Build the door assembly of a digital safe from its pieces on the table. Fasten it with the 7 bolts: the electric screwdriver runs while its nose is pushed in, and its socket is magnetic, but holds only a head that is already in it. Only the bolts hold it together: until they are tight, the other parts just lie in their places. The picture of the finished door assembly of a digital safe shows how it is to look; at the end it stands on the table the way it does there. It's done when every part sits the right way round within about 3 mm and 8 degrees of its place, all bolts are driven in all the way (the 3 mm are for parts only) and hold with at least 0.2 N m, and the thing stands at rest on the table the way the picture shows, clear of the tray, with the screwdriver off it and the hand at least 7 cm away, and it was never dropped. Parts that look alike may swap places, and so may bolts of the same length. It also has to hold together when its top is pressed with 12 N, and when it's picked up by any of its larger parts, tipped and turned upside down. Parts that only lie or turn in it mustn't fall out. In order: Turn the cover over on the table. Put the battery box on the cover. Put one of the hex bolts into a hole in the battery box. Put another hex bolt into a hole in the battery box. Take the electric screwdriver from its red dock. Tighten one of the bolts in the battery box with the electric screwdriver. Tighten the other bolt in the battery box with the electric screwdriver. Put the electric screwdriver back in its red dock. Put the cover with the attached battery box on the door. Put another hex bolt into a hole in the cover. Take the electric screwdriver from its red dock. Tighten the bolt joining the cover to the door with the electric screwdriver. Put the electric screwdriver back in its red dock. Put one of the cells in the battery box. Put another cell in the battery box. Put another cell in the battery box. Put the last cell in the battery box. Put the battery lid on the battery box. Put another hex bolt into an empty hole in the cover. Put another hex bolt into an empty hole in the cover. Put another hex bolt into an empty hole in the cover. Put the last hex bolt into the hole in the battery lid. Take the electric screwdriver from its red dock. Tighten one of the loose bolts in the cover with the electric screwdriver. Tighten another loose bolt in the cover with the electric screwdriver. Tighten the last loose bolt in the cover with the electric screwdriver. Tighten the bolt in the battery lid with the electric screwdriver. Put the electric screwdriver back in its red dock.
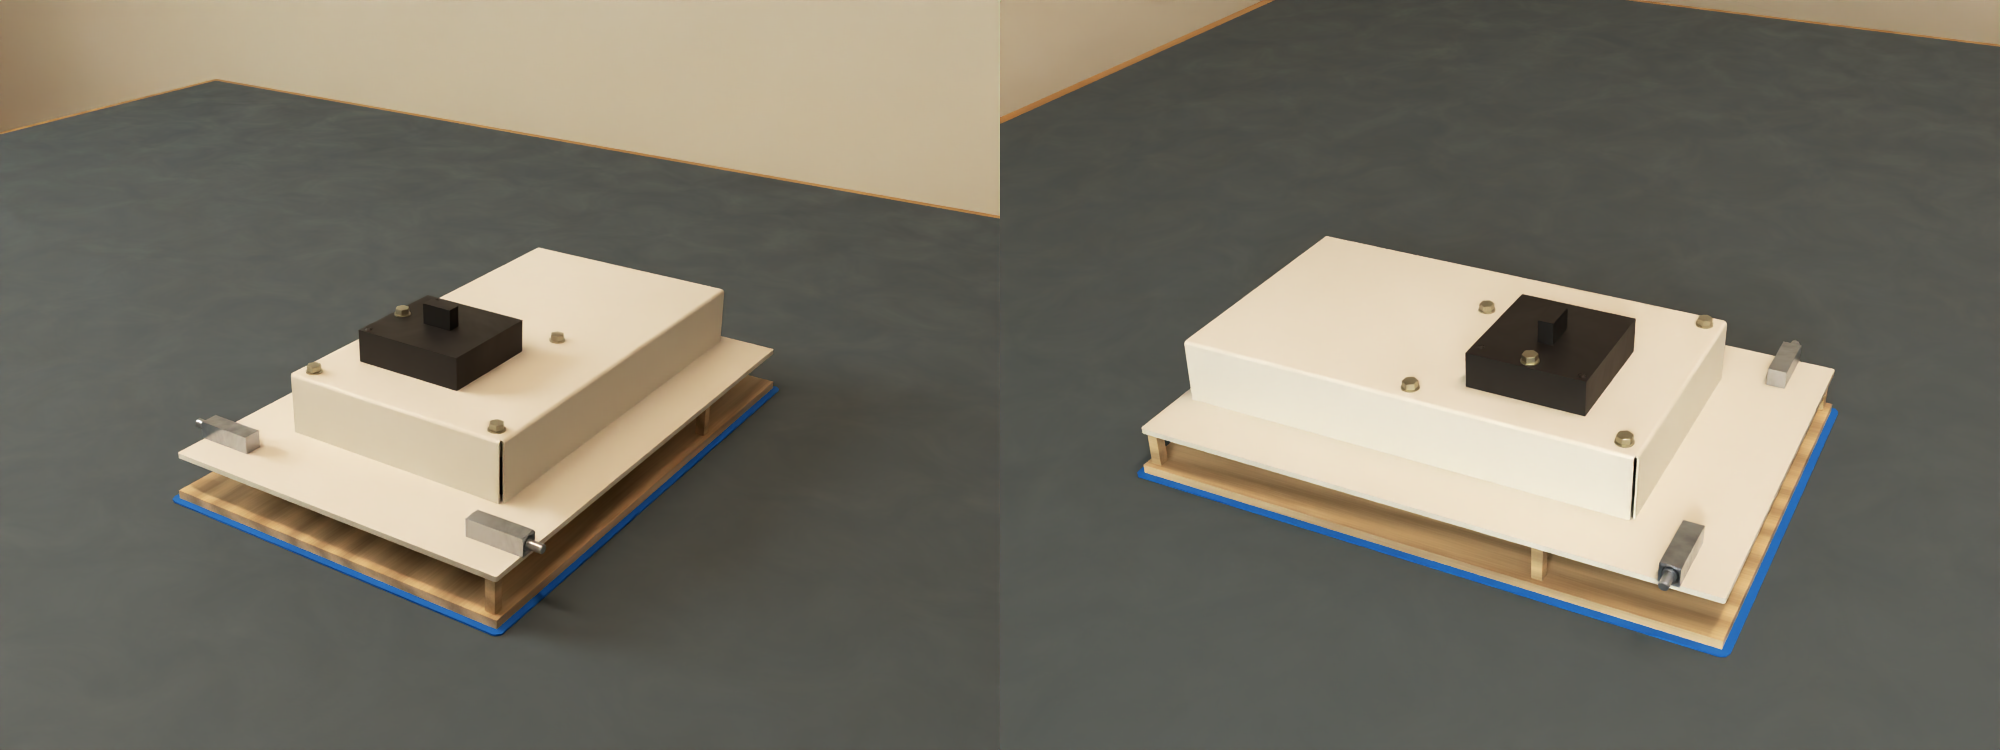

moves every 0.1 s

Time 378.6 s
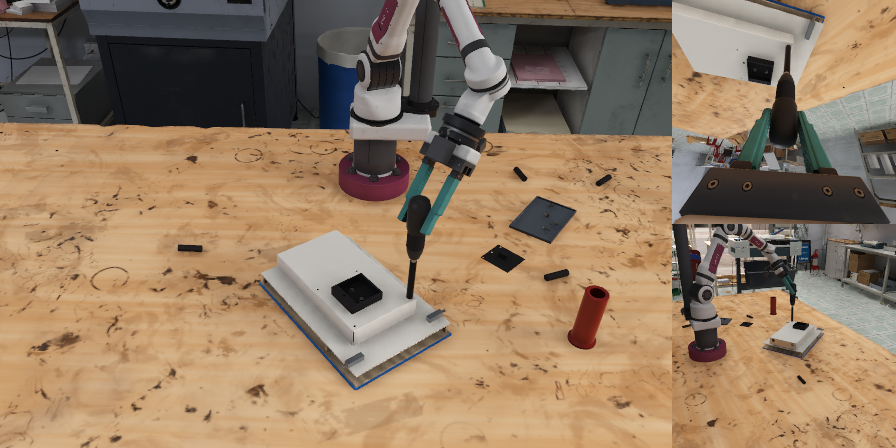C536 R534648446457581461568500426037

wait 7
R500502500
R500497500
R500490500
R500482500
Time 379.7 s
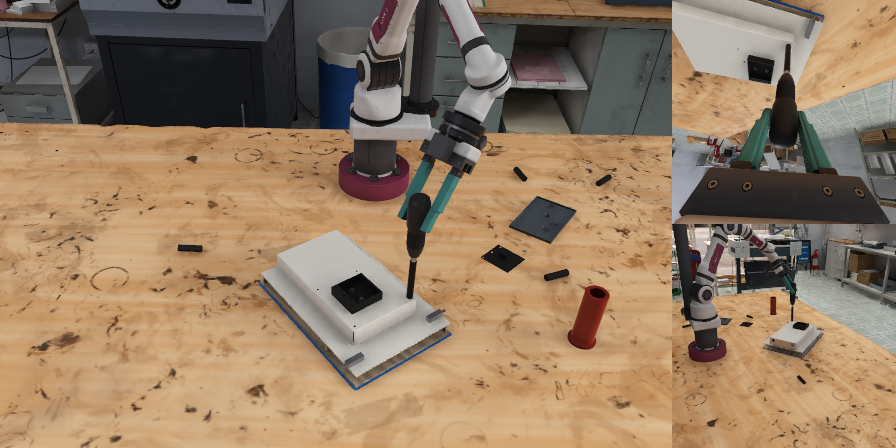C536 R534647446457581461568500426037

R504476499500499500500
R516479497500496500500
R530485496500492500500
R541490494500488500500
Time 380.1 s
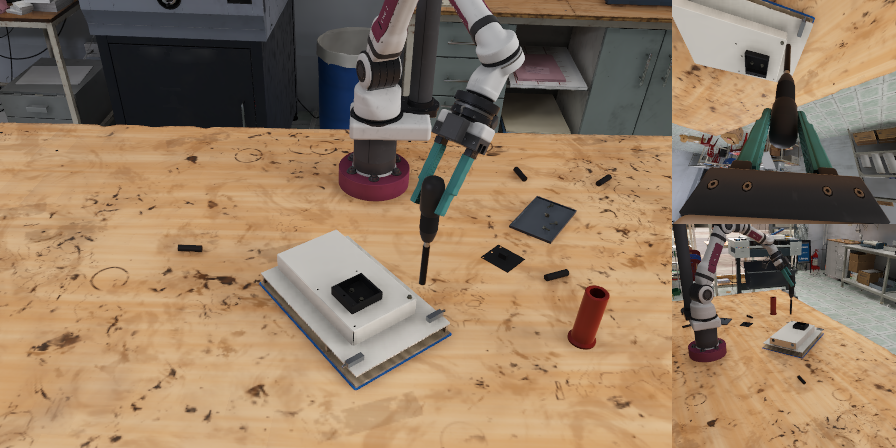C536 R541638445460582459572500430037

R548492493500486500500
R550492492499485500500
R551492492499484500500
R552492493500484499500
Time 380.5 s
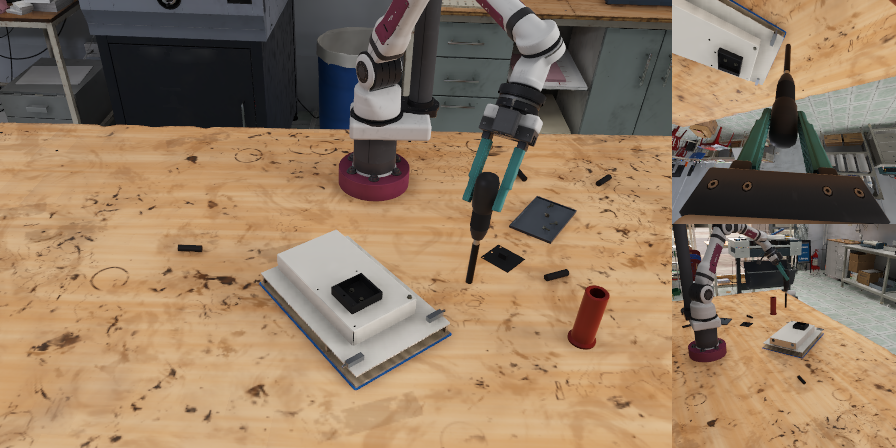C536 R561635442469581451585501447037

R553492493500485499500
R553492493499485500500
R553492493499484500500
R552491494500484499500
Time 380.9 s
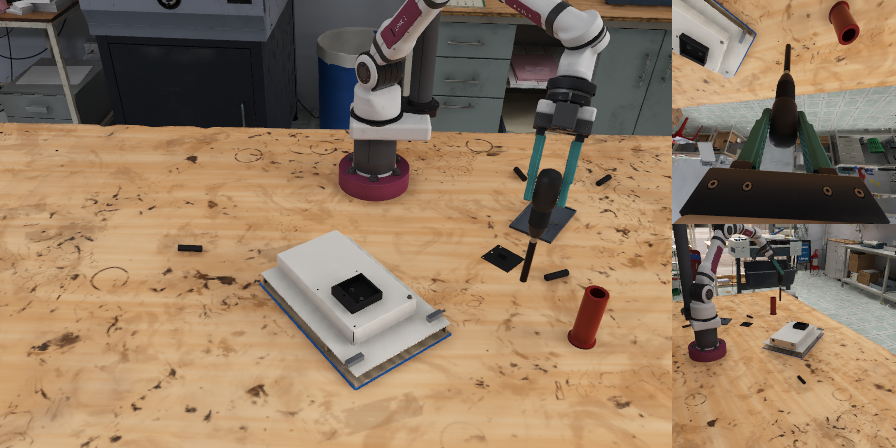C536 R584632439480582446594501467037

R551491494500485499500
R551492494499485499500
R548494494499486499500
R539499494499488499500
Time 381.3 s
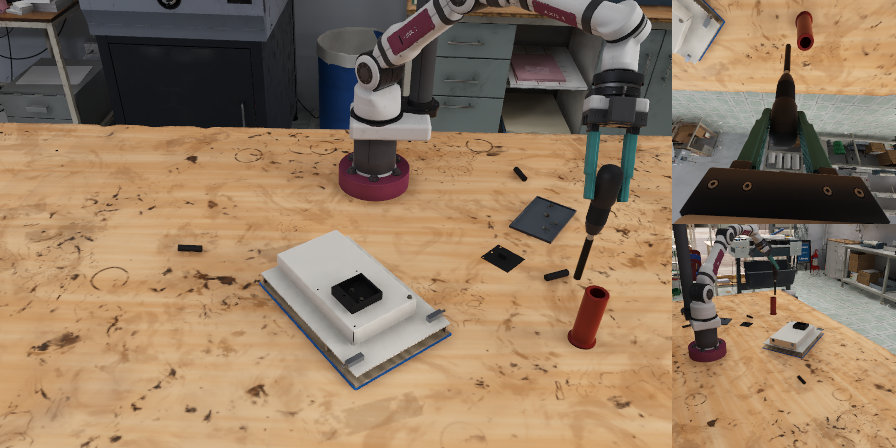C536 R605629436492582444599501487037

R528505495499491499500
R515510497
R505511500
R500507500
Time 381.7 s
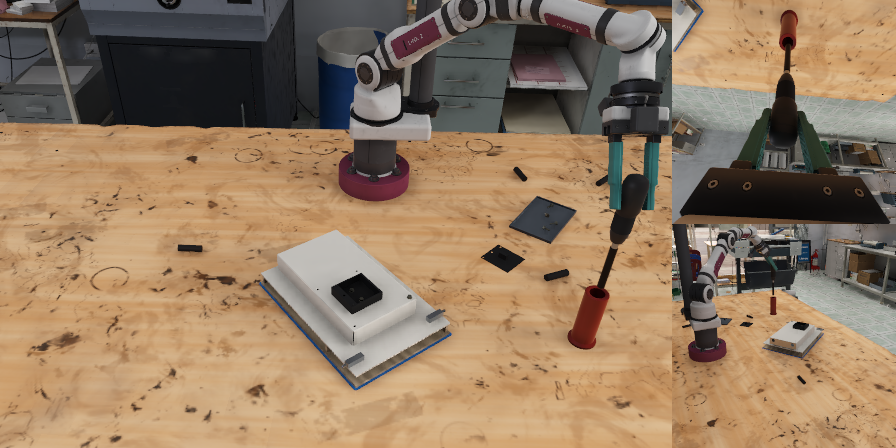C536 R613632435497582443600500495037

hold
R500500500
R500500500
hold
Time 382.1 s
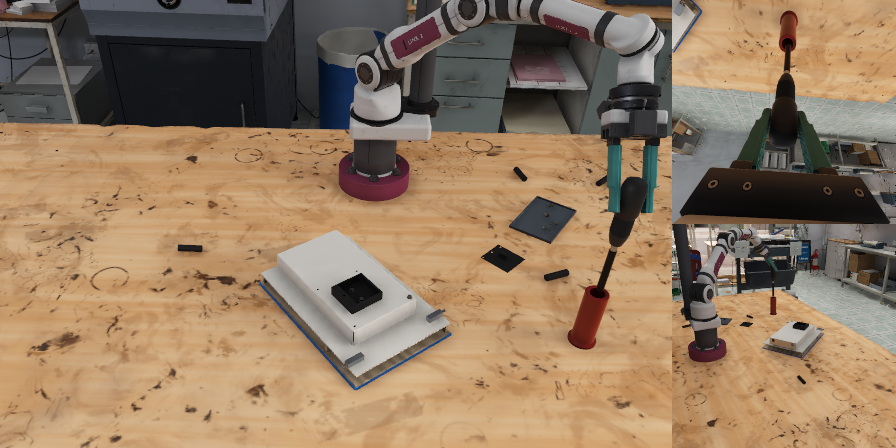C536 R613634435497582442600500495036

hold
R500499500
R500500500
R500506500
R500513500
R501521500
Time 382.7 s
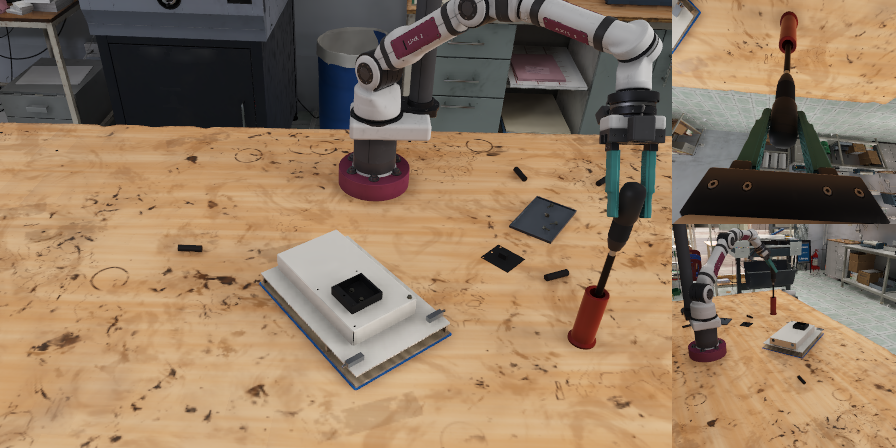C536 R613636435497582442600500495037

R501526501
R500528501
R499527501
R499526501
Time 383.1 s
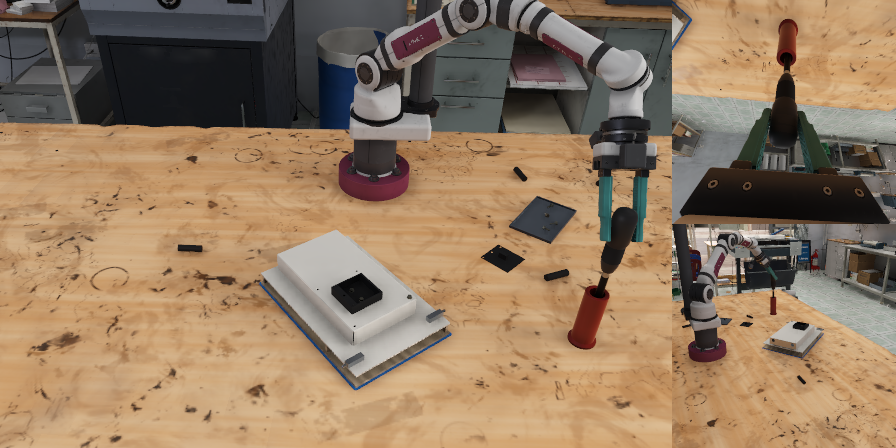C536 R613647435497582442600500495037

R500524501
R500521500
R500517500
R499513500
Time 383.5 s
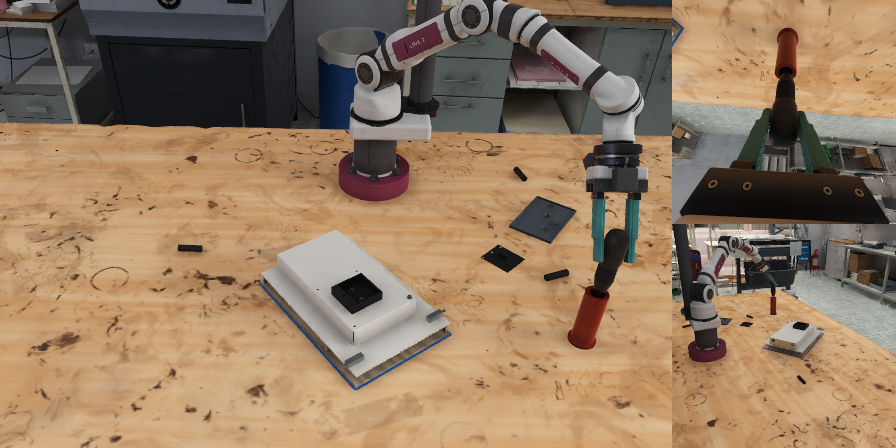C536 R613658435497582442600500495036

R500509501
R500508501
R500507500
hold
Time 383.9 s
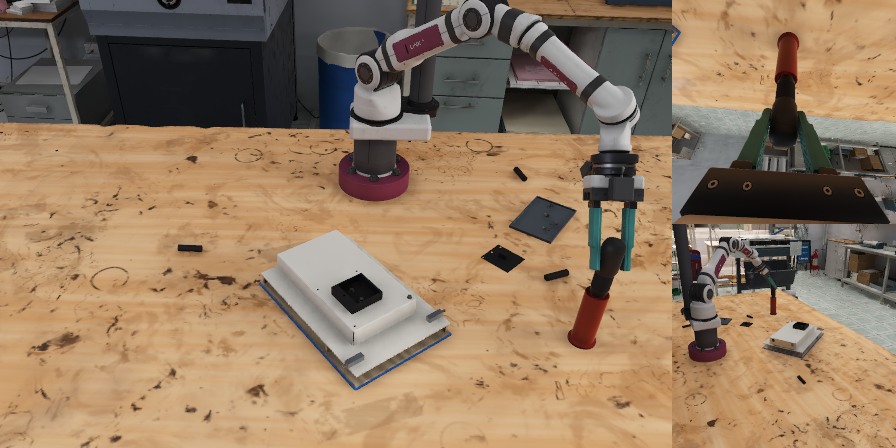C536 R613662435497582442600500495036

R501501500
hold
hold
R501501500500500499522
hold
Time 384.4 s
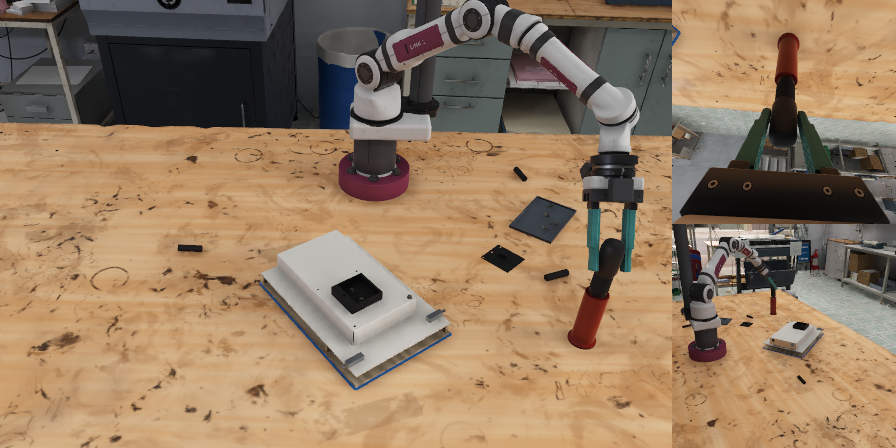C536 R613662435497582442600500495039

hold
hold
hold
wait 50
R500499501
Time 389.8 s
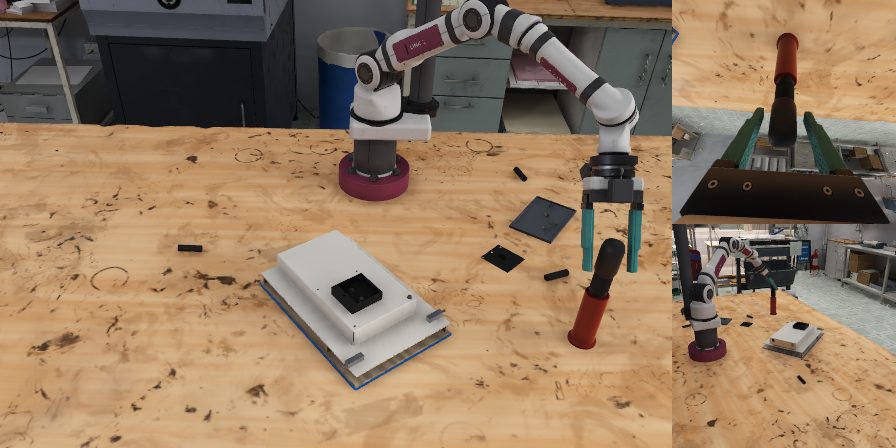C536 R613662435497582443600500495058

R500493504
R500486510
R500480519501499501500
R501481525502497501500
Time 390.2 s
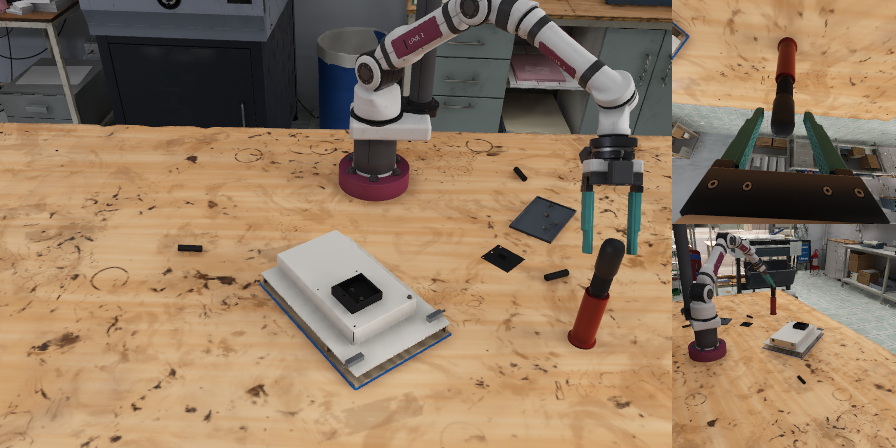C536 R613656441498582443600500496058

R501497526506493502500
R501516525510489504476
R501526524511488504500
R500528525512487504500
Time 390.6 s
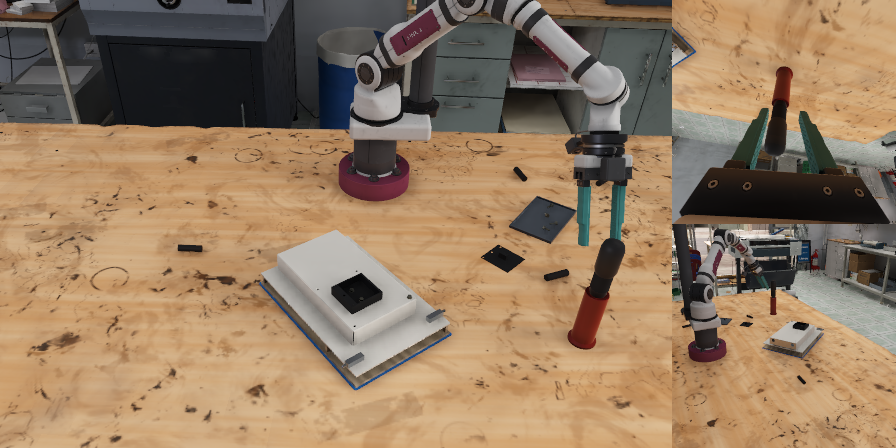C536 R614662451502589454599504512037

R500528525512486504500
R500529524512486504500
R500530523512487504500
R500529523512487504500
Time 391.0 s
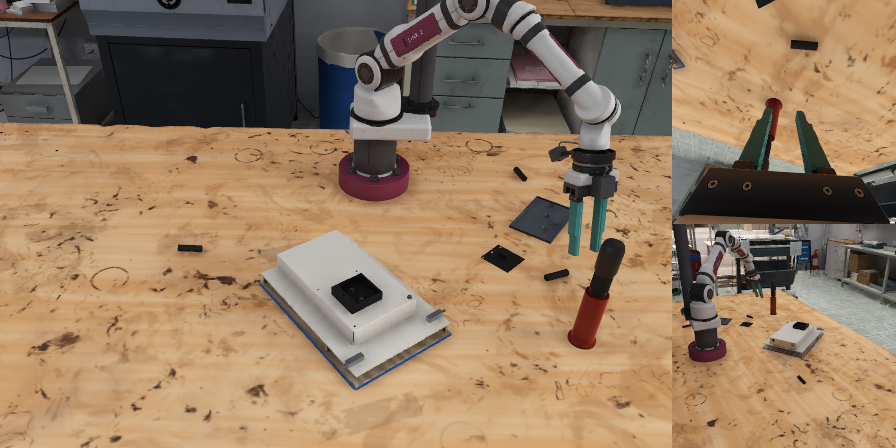C536 R614675462504595470594506533034

R499528524512487504500
R498528524512486503500
R498528524512486503500
R499528524511487504500
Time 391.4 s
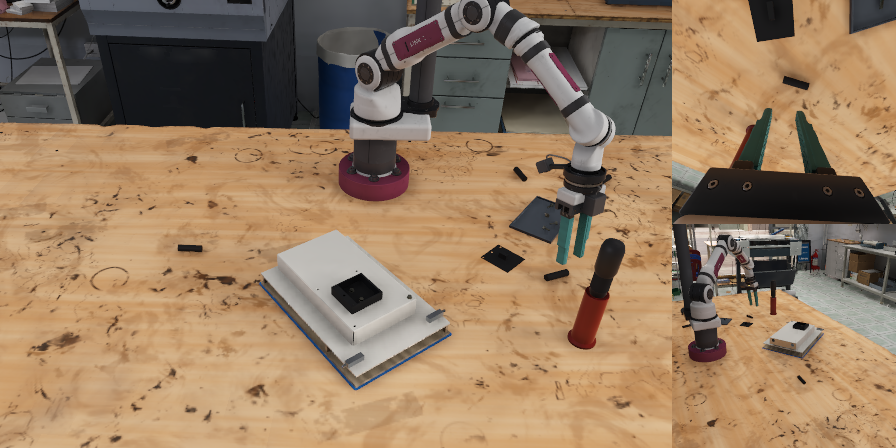C536 R614687472503599487585504552034

R500524521510489503500
R500521518509490503500
R499514512506493502500
R499508507504496501500
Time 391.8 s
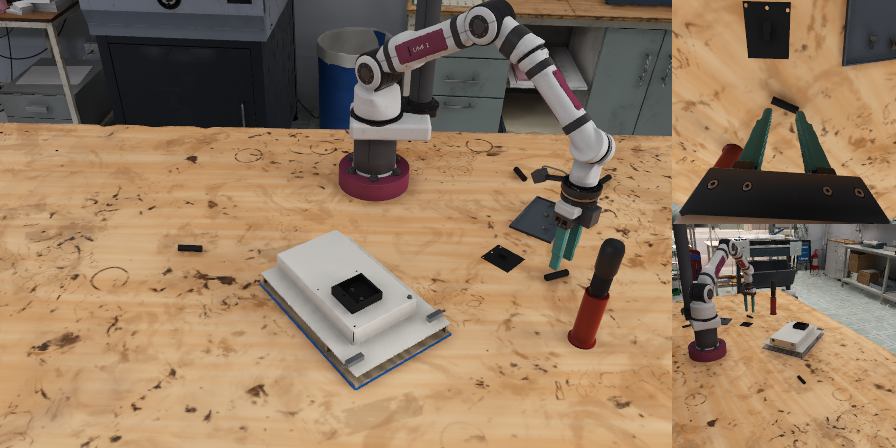C536 R614695478500600498578501562034

R499504504
R500502502501499500500
hold
hold
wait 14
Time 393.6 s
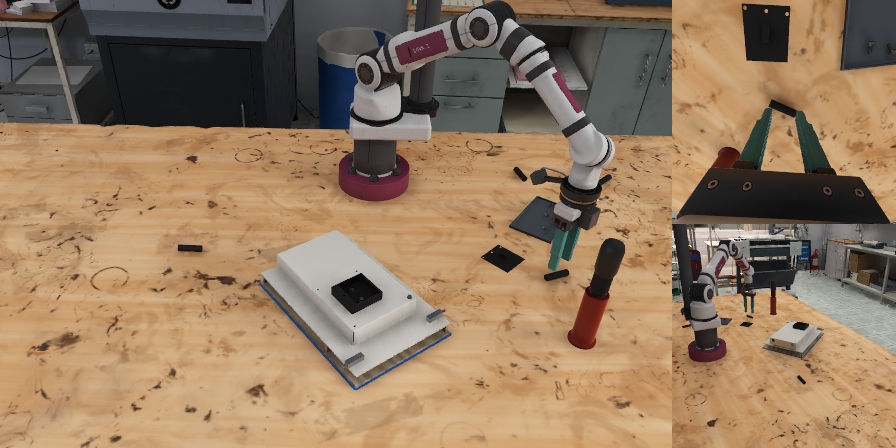C536 R614696480500600500577500564034

R500502500
R499506501
R499508501
R500508501
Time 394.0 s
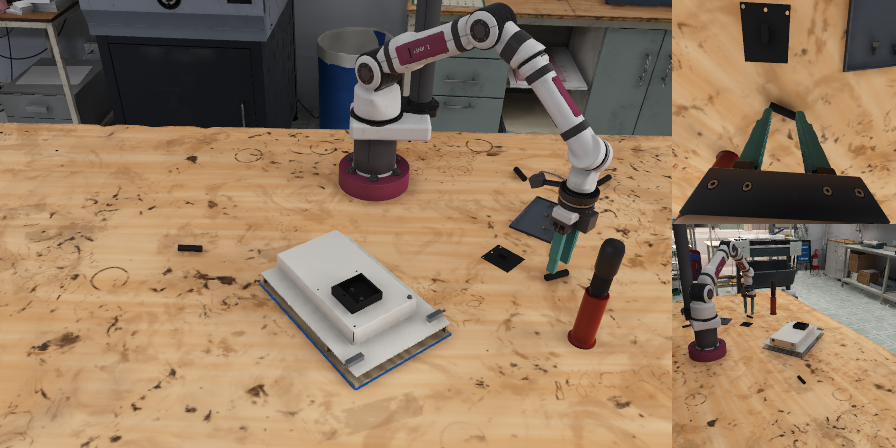C536 R614699480500600500577500564034

R500507501
R500507501
R500507500
R500505500
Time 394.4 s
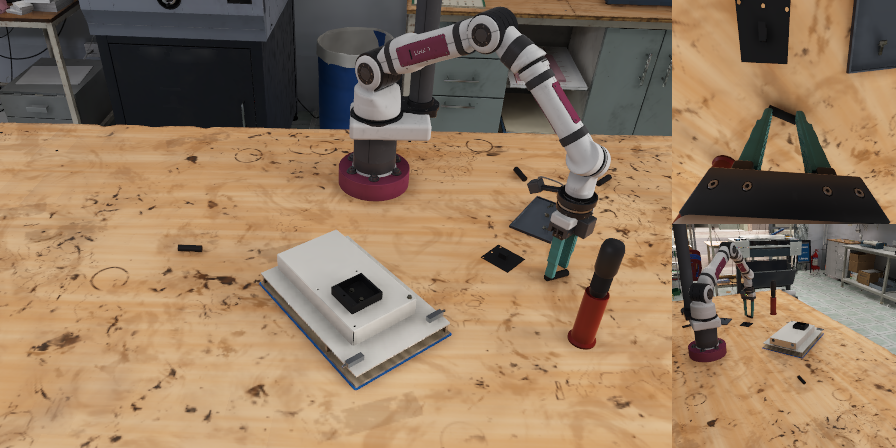C536 R614701480500600500577500564034

R500503500
hold
R501503498
R502503493
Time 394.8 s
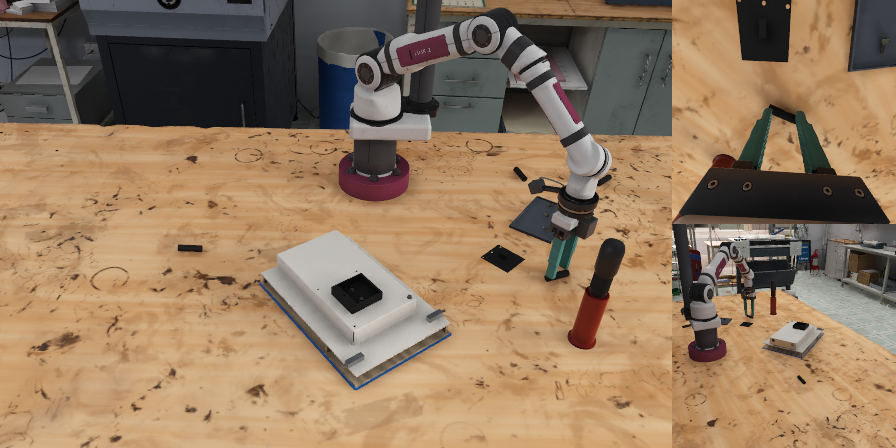C536 R614701479500600500577500564035

R504503490
R504503489
R504503489
R504503489
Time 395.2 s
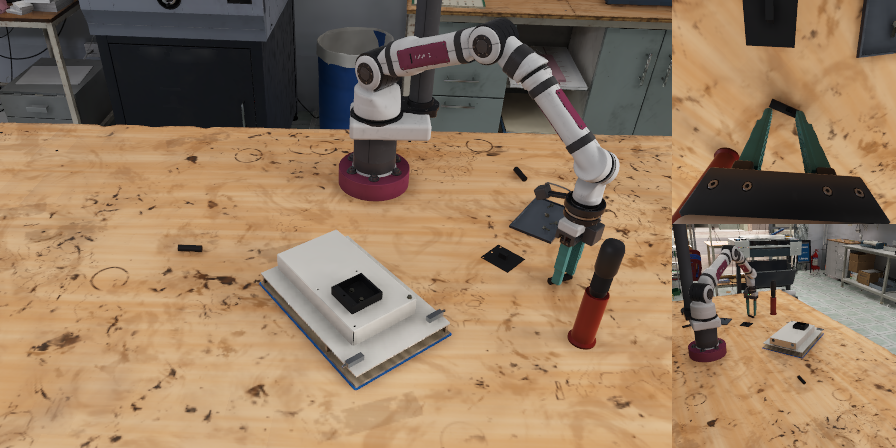C536 R616701474500600500577500564034

R503503491
hold
hold
hold
hold
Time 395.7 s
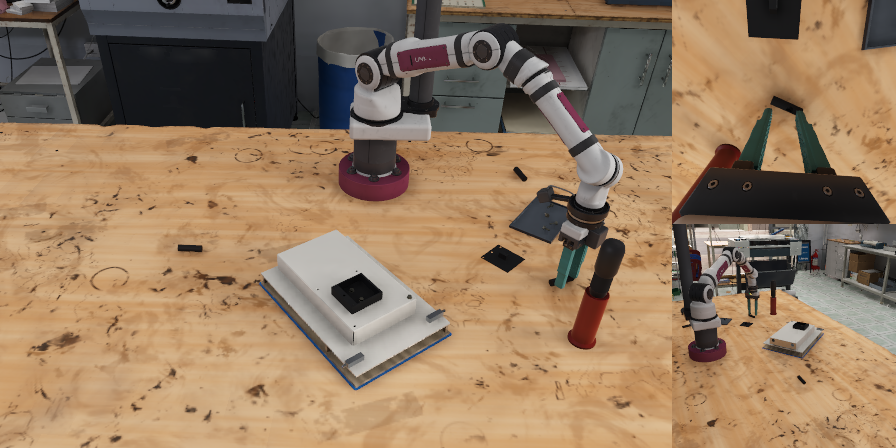C536 R616701473500600500577500564034

hold
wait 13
R498502504
R496502509
R494501512
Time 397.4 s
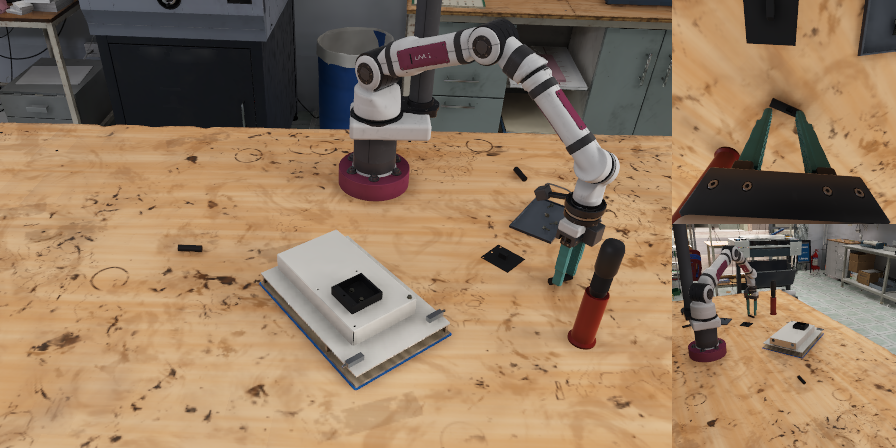C536 R615701475501600500577500564035

R494501512
R494501512
R495501512
R496501509
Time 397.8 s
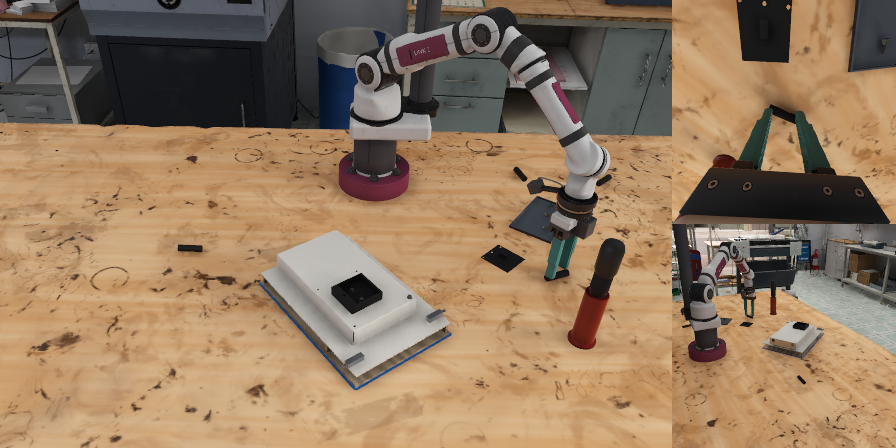C536 R613701480500600500577500564034

hold
R500500501
R500499500
R500498500
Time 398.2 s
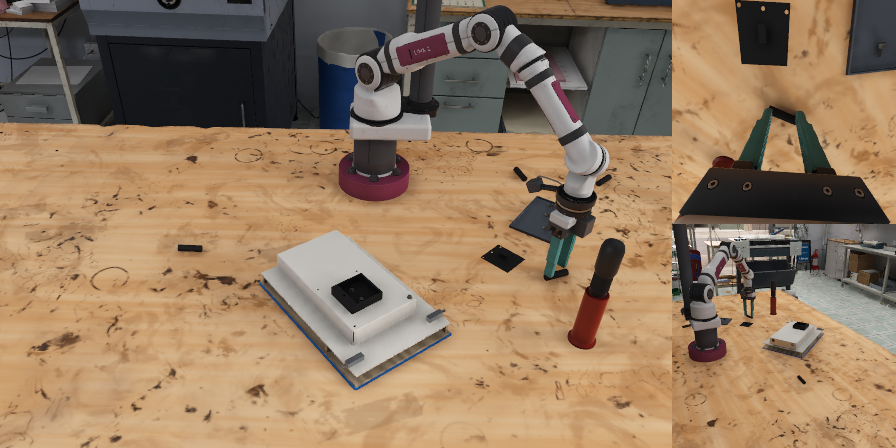C536 R613701480500600500577500564034

R500496500
R501494500
R500491500
R500491500
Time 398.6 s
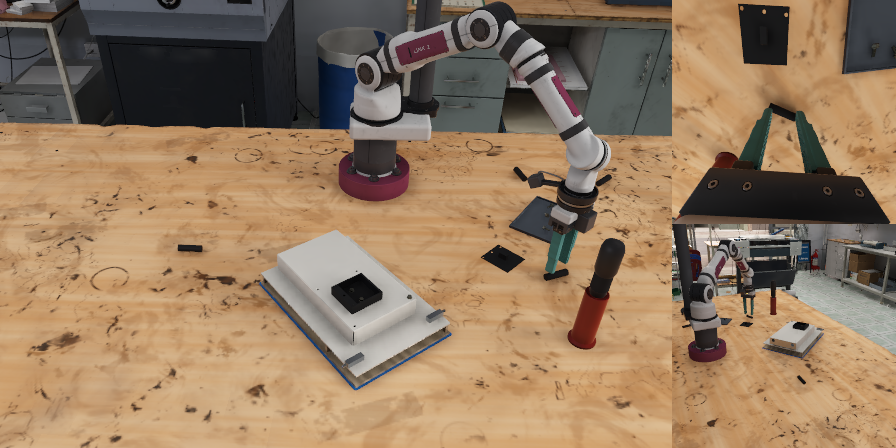C536 R613698480500600500577500564034

R500492499
R501494499
hold
hold
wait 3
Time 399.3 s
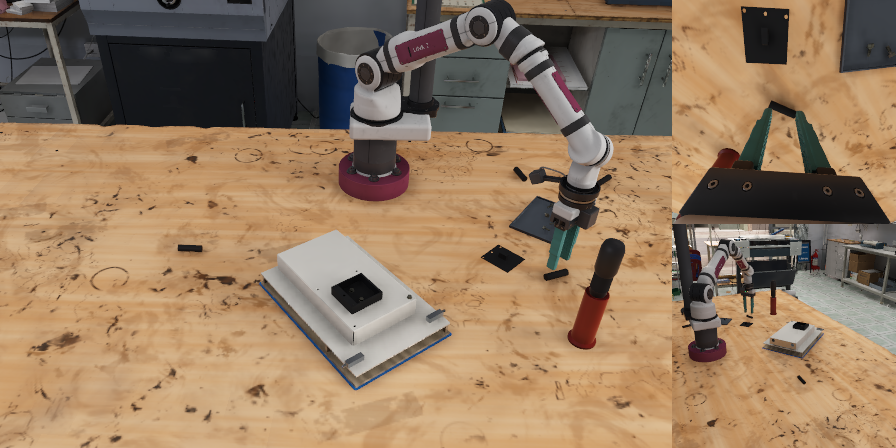C536 R613696480500600500577500564034

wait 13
R500500500500500500523
R500501500499502499500
R500501500497505499500
R500501500495508498500
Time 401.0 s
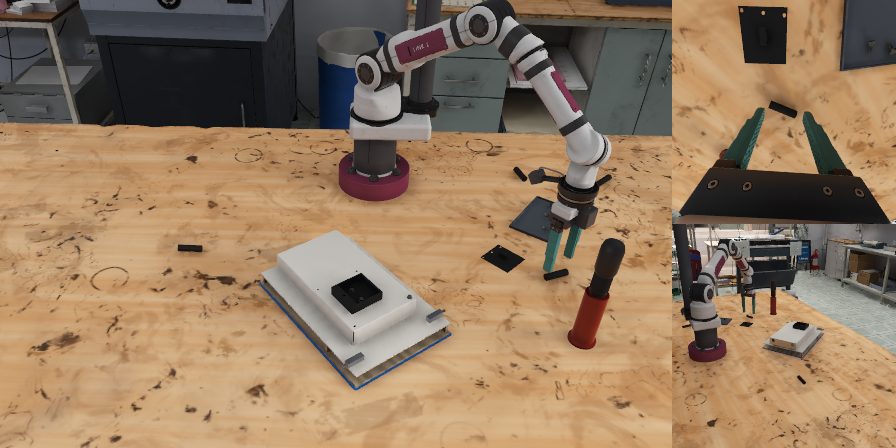C536 R613696480501600498579501561057

R500501499494511496500
R500501499494513496500
R501502499493513496500
R500502499493512496500
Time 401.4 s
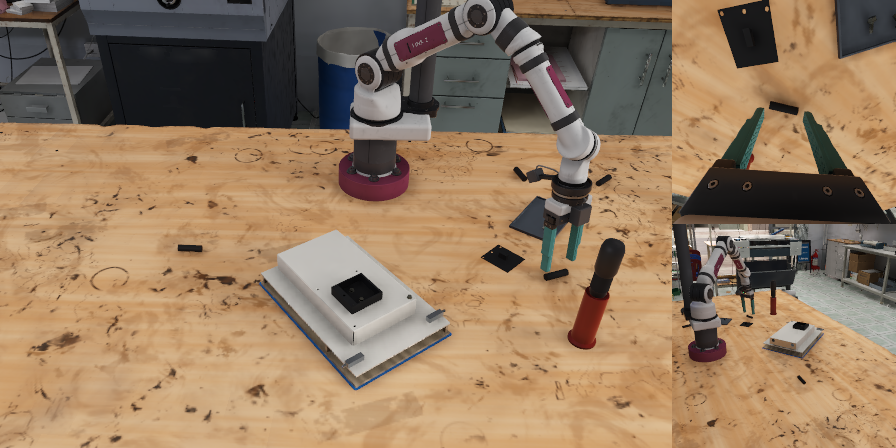C536 R613697480505599488589501546057

R500501500494511496500
R500503500496508498500
R500504499497505499500
R500506499
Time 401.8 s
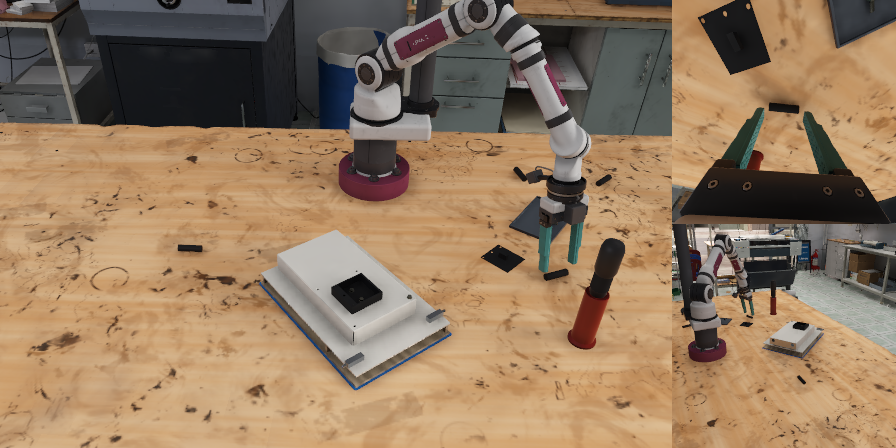C536 R613698479507598480594500535057

R500508500
R500508499500501500500
R501506499
R501504500
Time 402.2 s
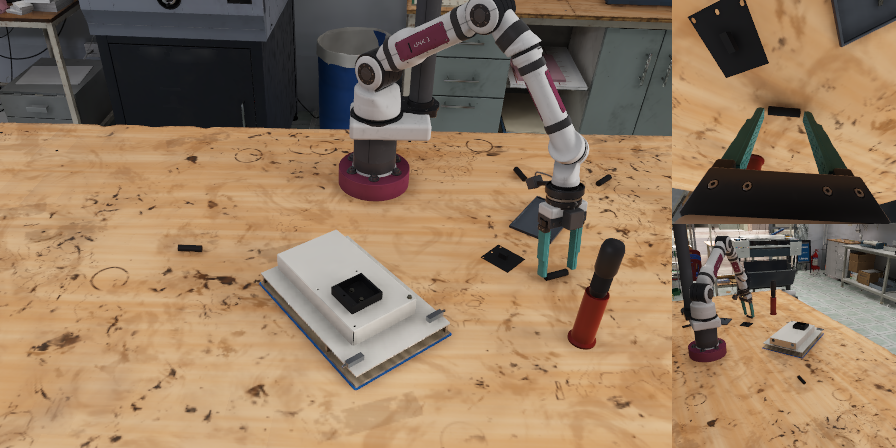C536 R613701479507598480594500533057

hold
R500501500
hold
R500500500500500500460
R500500500500500500460
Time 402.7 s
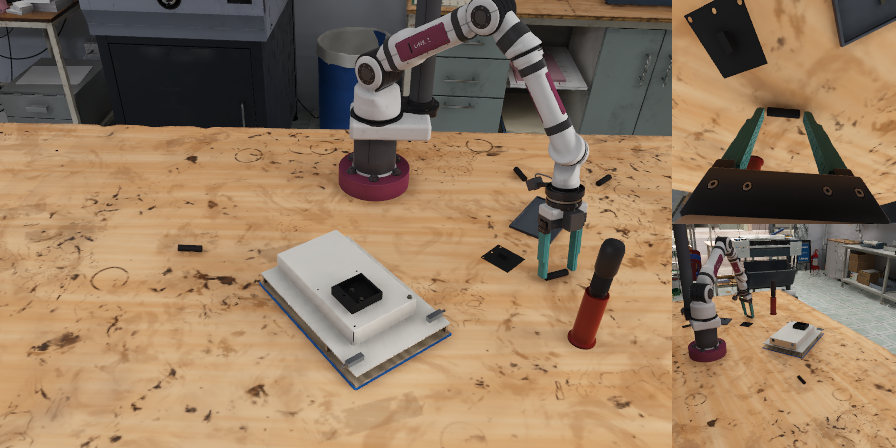C536 R614702479507598480594500533057

R500500500500500500460
R500500500500500500460
R500500500500500500490
R500500500500500500490
R500500500500500500490
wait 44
R499498500
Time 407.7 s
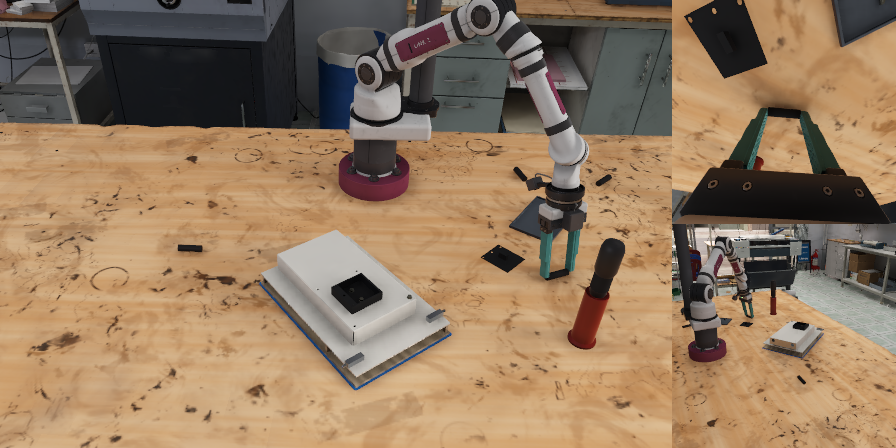C536 R614702479507598480594500533048

R499490500
R497484499500501500500
R489483496501506500500
R481487494501512499500
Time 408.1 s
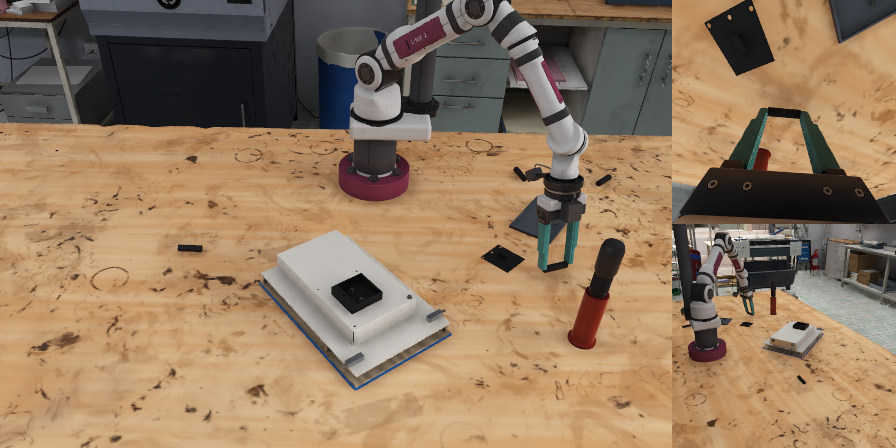C536 R610696478506598480596499528048

R476491494501517499500
R474494494501518500500
R472495493501518500500
R472495492501518500500
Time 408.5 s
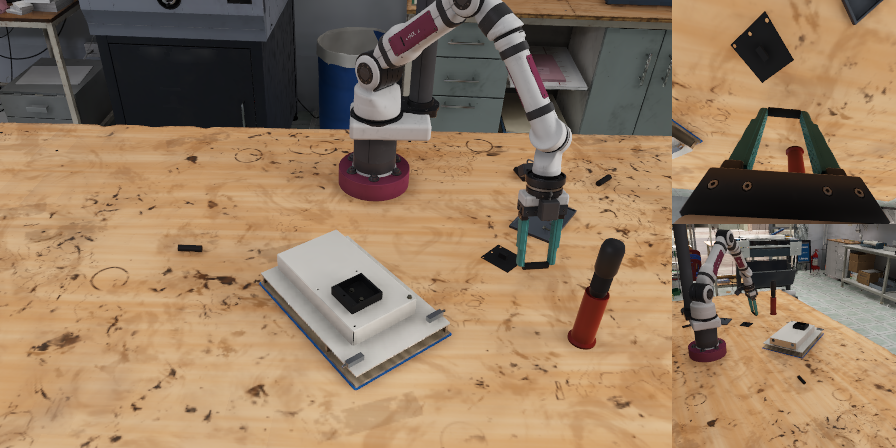C536 R598693475503598480600497501048

R473495493502519500500
R474494493501519499500
R475495494501518499500
R476495494501518500500
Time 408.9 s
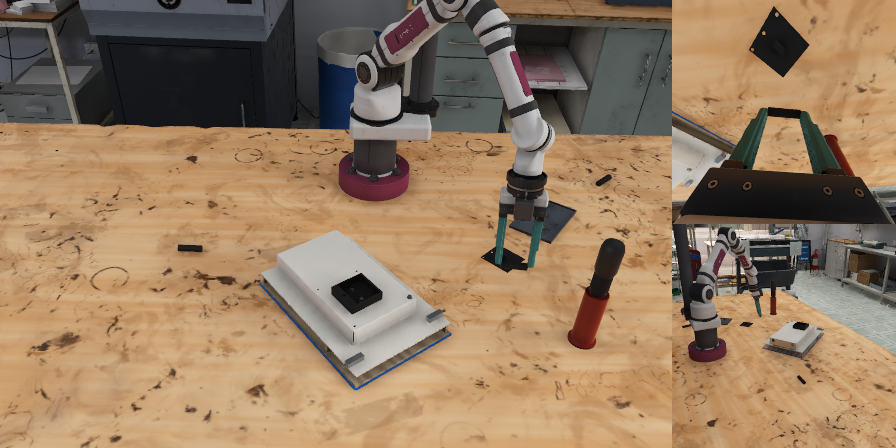C536 R587691473500598482596496474048

R476495495501519500500
R476494495501519499500
R476494494501518499500
R477495495501518500500
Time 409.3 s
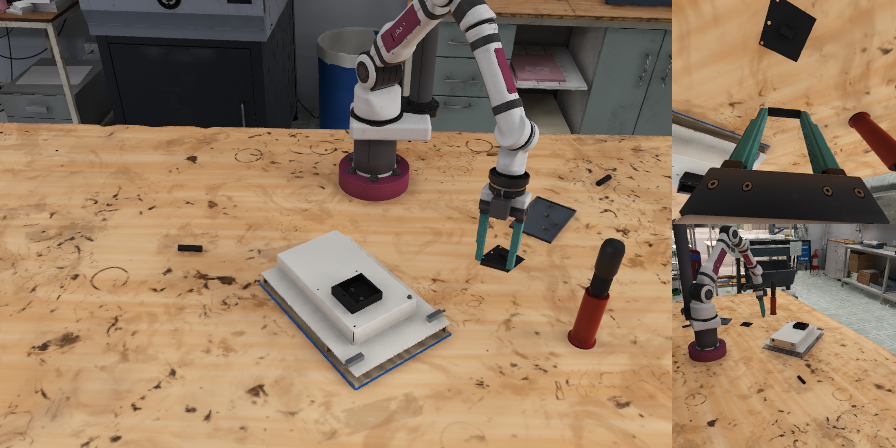C536 R576688470496599484585495448048

R477495496501518500500
R477495496501519499500
R478495495501519499500
R478495495501518499500
